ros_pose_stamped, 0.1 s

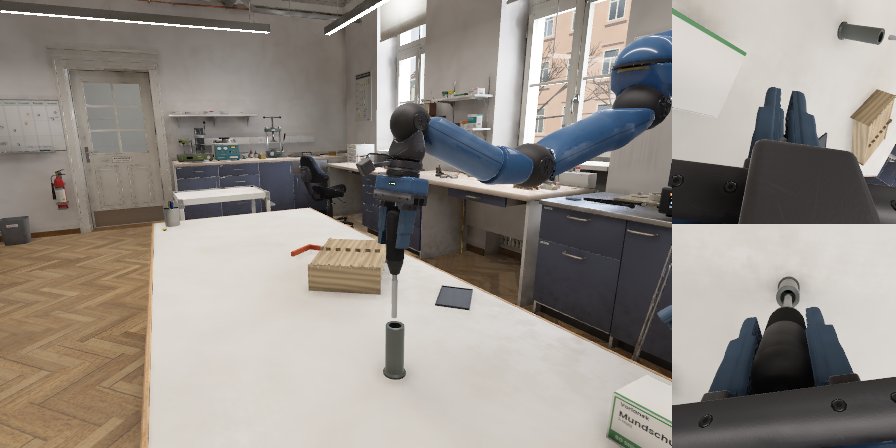R 770 -238 293, 18 5 -98, 26 -97 0, 36. L 507 108 222, 47 -50 -73, 31 -67 67, 7. Base. Camera 1173 390 501, -40 -89 -23, -91 41 -2
right_pose: {position: {x: 0.7703, y: -0.2382, z: 0.2934}, orientation: {x: -0.987, y: -0.131, z: -0.093, w: 0.012}}
right_gripper: {position: 0.0363}
left_pose: {position: {x: 0.5071, y: 0.1081, z: 0.2222}, orientation: {x: 0.898, y: 0.238, z: 0.176, w: 0.325}}
left_gripper: {position: 0.0074}
base: {forward: 0.0000, left: 0.0000, turn_left: 0.000}

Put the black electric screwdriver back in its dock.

right_pose: {position: {x: 0.7687, y: -0.2376, z: 0.2720}, orientation: {x: -0.987, y: -0.131, z: -0.093, w: 0.012}}
right_gripper: {position: 0.0279}
left_pose: {position: {x: 0.5067, y: 0.1082, z: 0.2223}, orientation: {x: 0.898, y: 0.238, z: 0.176, w: 0.325}}
left_gripper: {position: 0.0087}
base: {forward: 0.0000, left: -0.0002, turn_left: 0.000}
